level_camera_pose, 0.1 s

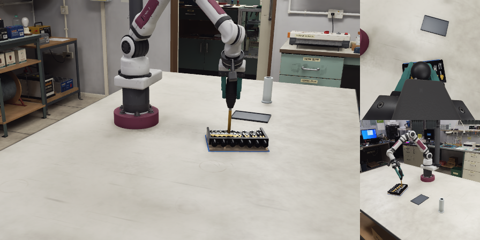R 176 374 1333, 8 88 47, 98 0 -17, 36. Camera 532, 0 33 94, 100 -1 0
R544594583508588547598500483036

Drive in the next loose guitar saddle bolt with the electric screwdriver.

R544594583508588547599500483000
